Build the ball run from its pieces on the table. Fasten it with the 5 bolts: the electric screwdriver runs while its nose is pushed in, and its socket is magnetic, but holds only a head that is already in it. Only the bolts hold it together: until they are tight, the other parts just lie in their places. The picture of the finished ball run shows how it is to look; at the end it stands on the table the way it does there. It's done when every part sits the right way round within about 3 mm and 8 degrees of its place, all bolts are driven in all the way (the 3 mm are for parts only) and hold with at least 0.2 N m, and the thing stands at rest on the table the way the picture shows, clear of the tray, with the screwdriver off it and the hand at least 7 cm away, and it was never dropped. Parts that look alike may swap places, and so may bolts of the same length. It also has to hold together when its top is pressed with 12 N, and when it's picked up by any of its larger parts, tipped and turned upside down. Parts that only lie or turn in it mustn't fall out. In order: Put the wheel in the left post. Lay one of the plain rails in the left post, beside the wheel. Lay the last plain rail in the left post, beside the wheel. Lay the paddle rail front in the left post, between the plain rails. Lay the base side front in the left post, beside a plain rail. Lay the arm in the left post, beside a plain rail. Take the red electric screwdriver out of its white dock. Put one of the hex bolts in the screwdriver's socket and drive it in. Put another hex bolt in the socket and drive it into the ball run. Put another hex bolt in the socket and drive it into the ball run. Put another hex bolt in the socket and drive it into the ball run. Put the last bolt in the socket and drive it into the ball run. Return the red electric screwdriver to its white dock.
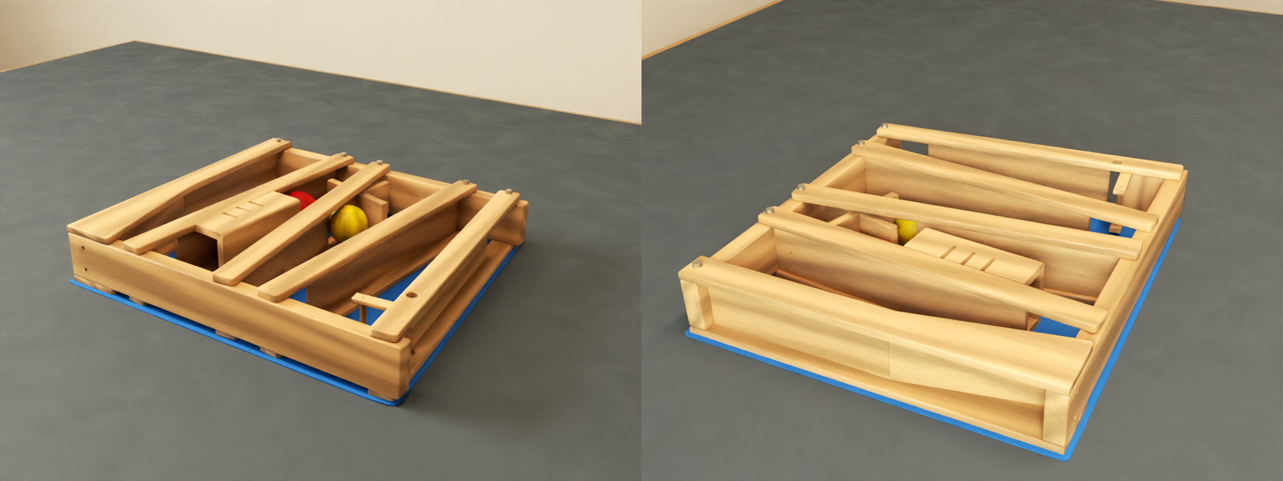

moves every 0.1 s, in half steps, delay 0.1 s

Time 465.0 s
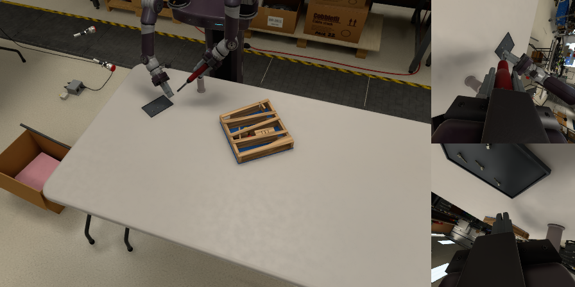C552 R426826591548566443528550582002e413725653 L463793597427566485432430523034e512688624

R524478503
R514486500
R506492501
hold
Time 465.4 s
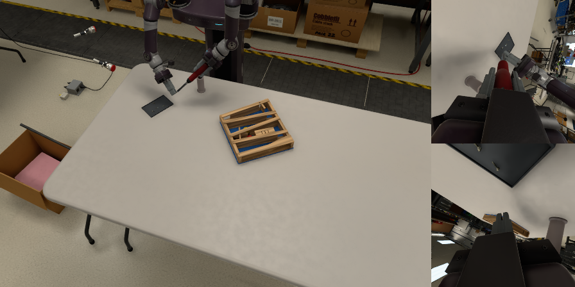C552 R431823591548567443528550582002e415722653 L463793597426566485432430523034e512688624

hold
hold
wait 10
R503496501
R506494501
